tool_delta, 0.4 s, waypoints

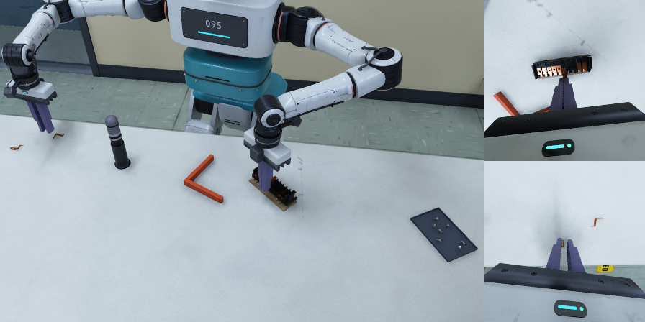R -611 904 1063, 0 100 0, -95 0 30, 14. L 64 910 826, 0 100 0, 64 0 -77, 0. Base. Camera 961, 0 70 71, 100 0 0

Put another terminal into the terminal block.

R498499515500500498500 L501500506499499501501 B500500500
